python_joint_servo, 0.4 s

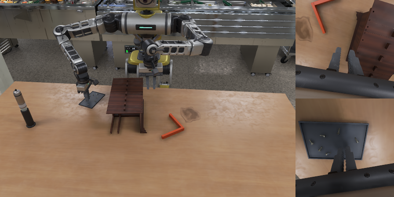R joints 63 75 -89 114 73 -70 -45, 348 -339 28, 0 0 -100, 100 -6 0, 7. L joints 88 20 -79 86 87 -100 -109, 474 60 220, 1 1 -100, 10 -99 -1, 20. Torso joints 390. Base. Camera 1437 143 888, -79 -8 -61, -9 100 -1
right.servo_j([1.099, 1.310, -1.555, 1.990, 1.268, -1.219, -0.779])
right.gripper.move(0.007)
left.servo_j([1.542, 0.354, -1.383, 1.500, 1.522, -1.753, -1.899])
left.gripper.move(0.020)
torso.move(0.390)
base.move(0.000, 0.000, 0.000)

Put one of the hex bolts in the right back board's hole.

right.servo_j([1.076, 1.293, -1.565, 1.959, 1.251, -1.190, -0.785])
right.gripper.move(0.008)
left.servo_j([1.542, 0.355, -1.383, 1.502, 1.521, -1.753, -1.899])
